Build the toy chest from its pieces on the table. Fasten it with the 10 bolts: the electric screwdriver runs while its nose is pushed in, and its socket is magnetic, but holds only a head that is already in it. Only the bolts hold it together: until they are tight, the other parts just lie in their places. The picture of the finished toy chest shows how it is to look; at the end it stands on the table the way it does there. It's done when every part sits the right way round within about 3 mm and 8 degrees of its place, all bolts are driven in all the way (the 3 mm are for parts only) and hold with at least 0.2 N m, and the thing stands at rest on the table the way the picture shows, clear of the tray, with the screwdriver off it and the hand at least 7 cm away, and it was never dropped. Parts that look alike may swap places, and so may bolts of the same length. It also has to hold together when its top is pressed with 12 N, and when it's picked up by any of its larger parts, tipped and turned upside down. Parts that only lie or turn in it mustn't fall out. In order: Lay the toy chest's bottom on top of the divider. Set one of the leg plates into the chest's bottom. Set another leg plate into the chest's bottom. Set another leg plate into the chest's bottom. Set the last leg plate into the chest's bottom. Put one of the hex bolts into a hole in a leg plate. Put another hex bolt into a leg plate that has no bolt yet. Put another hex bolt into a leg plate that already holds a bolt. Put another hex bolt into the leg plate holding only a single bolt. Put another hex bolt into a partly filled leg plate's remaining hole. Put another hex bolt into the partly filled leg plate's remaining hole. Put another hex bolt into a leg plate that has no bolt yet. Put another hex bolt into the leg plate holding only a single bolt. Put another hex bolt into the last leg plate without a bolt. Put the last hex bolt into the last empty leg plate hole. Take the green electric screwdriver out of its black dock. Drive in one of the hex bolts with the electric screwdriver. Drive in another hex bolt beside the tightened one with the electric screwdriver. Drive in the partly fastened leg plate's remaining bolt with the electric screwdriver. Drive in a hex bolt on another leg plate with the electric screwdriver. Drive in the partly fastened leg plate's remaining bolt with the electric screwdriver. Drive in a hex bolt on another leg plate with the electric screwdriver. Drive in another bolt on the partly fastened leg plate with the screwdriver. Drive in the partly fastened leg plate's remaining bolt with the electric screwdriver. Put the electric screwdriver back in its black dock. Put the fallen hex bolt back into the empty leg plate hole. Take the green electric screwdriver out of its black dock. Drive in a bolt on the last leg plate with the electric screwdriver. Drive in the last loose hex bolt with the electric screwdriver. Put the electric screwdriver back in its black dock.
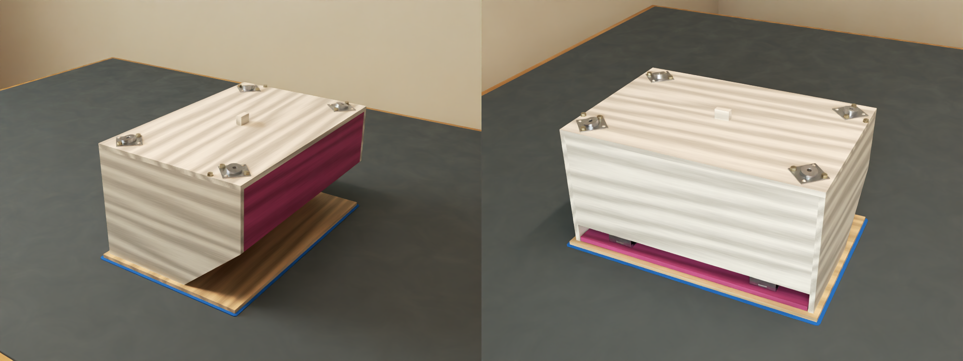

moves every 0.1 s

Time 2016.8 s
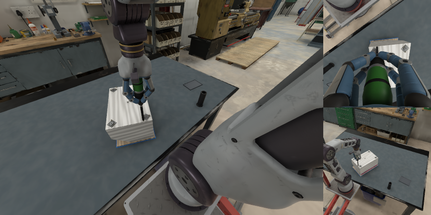C546 R479568328497600500402497480005t518490645i518511645m482512645r482488645e537471260

R500505500i505464476m505461472r505539472
R500505500i505464476m505461472r505539472
R500505500i505464476m505461472r505539472
R500505500i505464476m505461472r505539472
